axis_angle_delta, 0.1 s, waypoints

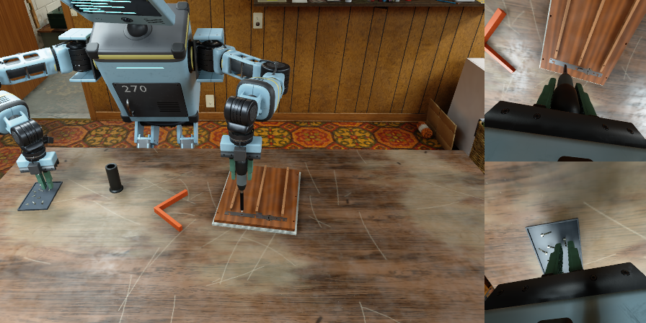R 464 -304 787, 0 1 -100, -13 99 1, 12. L 603 374 936, 0 0 -100, 9 100 0, 36. Base. Camera 1488 387 1587, -83 -1 -56, -1 100 0

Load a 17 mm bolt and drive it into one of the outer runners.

right position: 0.0 0.0 -1.0; rotation: -0.02 -0.02 -1.00 0.5
left position: 0.0 0.0 -0.6; gripper: 0.0
base: 0.0 0.0 0.0
